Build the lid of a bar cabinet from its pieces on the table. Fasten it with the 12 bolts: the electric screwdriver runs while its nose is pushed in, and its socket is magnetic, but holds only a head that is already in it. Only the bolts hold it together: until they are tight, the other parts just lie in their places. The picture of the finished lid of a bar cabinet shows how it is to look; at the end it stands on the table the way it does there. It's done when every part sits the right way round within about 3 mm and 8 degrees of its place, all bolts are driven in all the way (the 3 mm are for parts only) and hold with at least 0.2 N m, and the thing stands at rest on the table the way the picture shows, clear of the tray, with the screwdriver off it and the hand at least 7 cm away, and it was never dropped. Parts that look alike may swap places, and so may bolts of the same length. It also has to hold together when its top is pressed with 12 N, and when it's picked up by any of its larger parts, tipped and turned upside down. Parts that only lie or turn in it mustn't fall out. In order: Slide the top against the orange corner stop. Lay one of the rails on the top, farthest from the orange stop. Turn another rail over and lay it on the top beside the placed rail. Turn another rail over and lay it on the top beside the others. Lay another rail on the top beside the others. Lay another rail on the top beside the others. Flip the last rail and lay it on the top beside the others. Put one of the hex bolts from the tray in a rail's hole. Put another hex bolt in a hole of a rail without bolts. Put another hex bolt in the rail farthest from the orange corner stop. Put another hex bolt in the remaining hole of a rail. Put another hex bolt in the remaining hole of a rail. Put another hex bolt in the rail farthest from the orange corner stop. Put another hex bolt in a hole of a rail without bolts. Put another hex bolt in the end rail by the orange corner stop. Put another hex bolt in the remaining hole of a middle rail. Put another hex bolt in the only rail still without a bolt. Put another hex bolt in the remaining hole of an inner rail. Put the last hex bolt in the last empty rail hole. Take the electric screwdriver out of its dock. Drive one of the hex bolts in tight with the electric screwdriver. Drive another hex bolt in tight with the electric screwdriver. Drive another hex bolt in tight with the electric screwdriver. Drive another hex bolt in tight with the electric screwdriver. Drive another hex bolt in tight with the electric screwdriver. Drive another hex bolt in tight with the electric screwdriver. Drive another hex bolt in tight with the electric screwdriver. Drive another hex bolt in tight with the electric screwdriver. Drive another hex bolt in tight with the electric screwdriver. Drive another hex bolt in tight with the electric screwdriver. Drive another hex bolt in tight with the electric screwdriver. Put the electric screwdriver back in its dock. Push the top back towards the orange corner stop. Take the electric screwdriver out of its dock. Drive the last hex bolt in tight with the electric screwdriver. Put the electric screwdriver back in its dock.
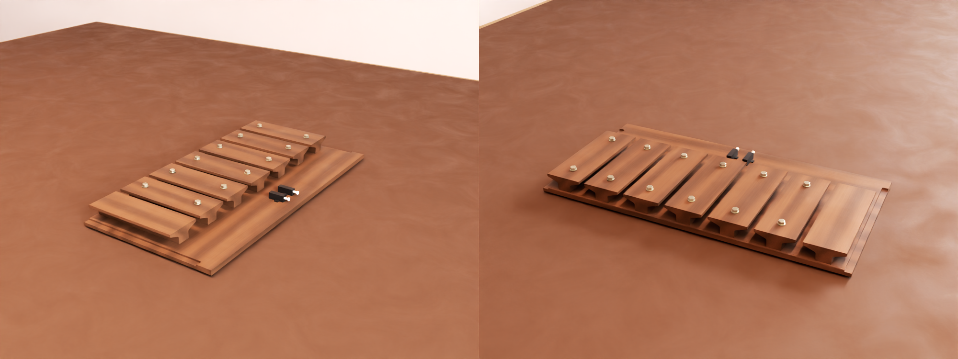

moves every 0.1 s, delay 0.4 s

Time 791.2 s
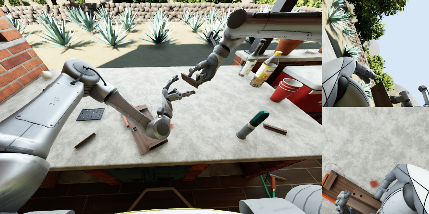C546 R531566360414534462531594515017t516528622i518574624m507549567r489546560e621511304 L524568355582466546548499412104t509510633i525387635m506387635r490457572e427549332

L510495505499496500500
L508496504
L505497502
L502498501
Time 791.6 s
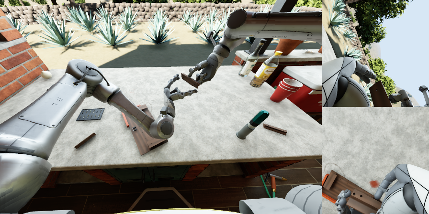C546 R531566360414534462531594515017t516528622i518574624m507549567r489546560e621511304 L526567356580466550553499415104t509510633i526387635m506387635r490457572e431549333

L501498501
hold
L500498500
Lt501496501i500505501m500503500
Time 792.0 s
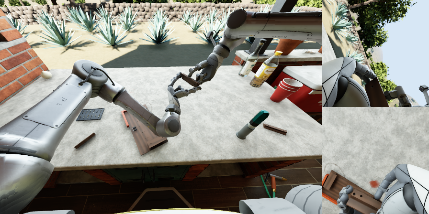C546 R531566360414534462531594515017t516528622i518574624m507549567r489546560e621511304 L530566358578467553556498417104t509510633i526387635m506387635r490457572e435550333

Lt501494501i500506501m500506500
Lt500497501i500502501m500501501
Lt500493502i500503501m500502501r500500499
Lt500487503i500507502m500504501r500500497
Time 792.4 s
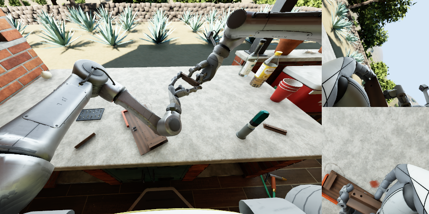C546 R531566360414534462531594515017t516528622i518574624m507549567r489546560e621511304 L530565359578467553556498417104t509510633i526387635m506387635r490457572e435549333

Rt504515496 Lt500483503i499509502m500507500
Rt504515496 Lt500484503r500500497
Rt504515496 Lt500484502i499509502r500500497
Rt504515495 Lt500485503r500500497
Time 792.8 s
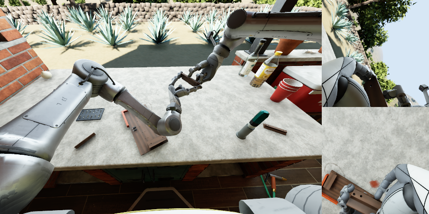C546 R531566360414534462531594515017t516528622i518574624m507549567r489546560e621511304 L530565359578467553556498417103t509509634i526389635m506390636r490457571e435549333

Rt504515495 Lt500485503r500500497
R499499499t504515495 Lt500484503r500500497
Rt504515496 Lt500484503i500508502r500499497
Rt502508498i500491497 Lt499484503r500499497
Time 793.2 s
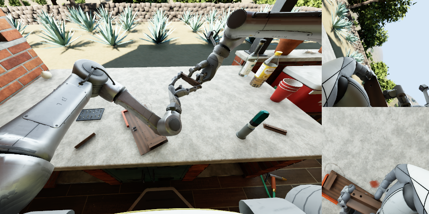C546 R531566360414534462531594515017t516528623i518574624m507549567r489546560e621511304 L530565359578467553556498417100t509507634i526390635m506391636r490457568e435549333

Rt500501500i500499500 Lt499485503
Rt500499500i500501500 Lt499485503r499499498
Lt499485503
Rt500498500i500502500 Lt499484503i499508502r500498499
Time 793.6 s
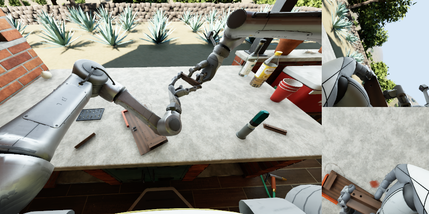C546 R531566360414534462531594515017t516528623i518574624m507549567r489546560e621511304 L530565359578467553556498417100t509507634i526391635m506391635r490457564e435549333

Ri500502500 Lt499484503
Rt499495500i500505500 Lt499485503m501506501r500499500
Rt499492500i499507500m500499505r500498505 Lt499485502i499509502
Rm500498508 Lt499485502
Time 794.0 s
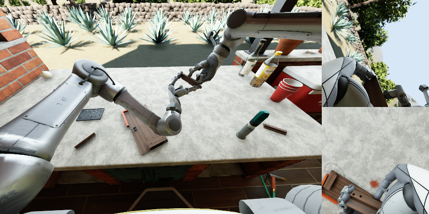C546 R531566360414534462531594515018t516527623i518575624m507549567r489546560e621511304 L530565359578467553556498417101t509507634i526390635m506391635r489455560e435549333

Rm500499509r500499506 Lt499485502
Ri499501499m500500506r500499506 Lt499485502
Rm500500504r500499505 Lt499485503
Rm500500503r500499503 Lt499486503
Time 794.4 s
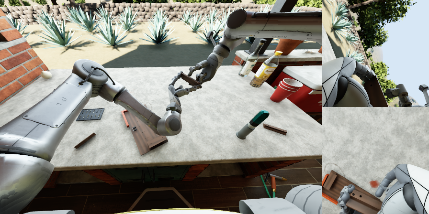C546 R531566360414534462531594515027t515521623i518581624m507548570r489545563e621511304 L530565359578467553556498417100t509507634i526390635m507391636r489453560e435549333

Rr500500502 Lt499485502
Lt499485502
Lt499485502
Lt499485502
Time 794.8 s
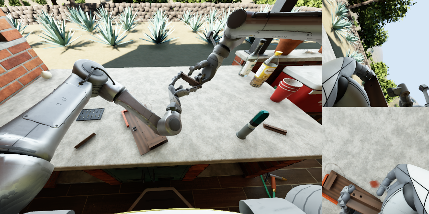C546 R531566360414534462531594515030t514519623i517583623m507547578r489544570e621511304 L530565359578467553556498417100t509507634i526391635m507391636r489453560e435549333

Lt499485503
Lt499486503
Lt500485503
Lt500485502
Lt500485502
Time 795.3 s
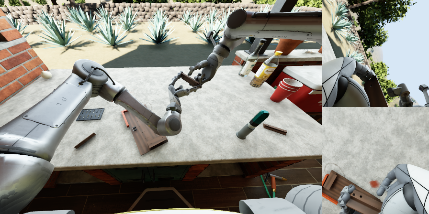C546 R531566360414534462531594515030t514519623i516583623m507547580r489544571e621511304 L530565359578467553556498417100t509507634i526391635m507391636r489453560e435549333

Lt500485502m500506500
Lt500486503
Lt500486503
Lt500485503
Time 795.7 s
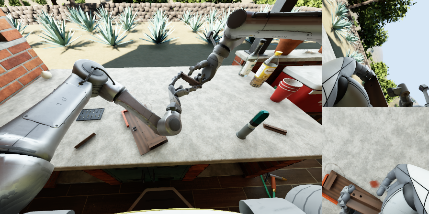C546 R531566360414534462531594515030t514519623i516583623m507547580r489544571e621511304 L530565359578467553556498417100t509507634i526391635m507391636r489453560e435549333

Lt500485503
Lt500485503
Lt500485503
Lt500485503
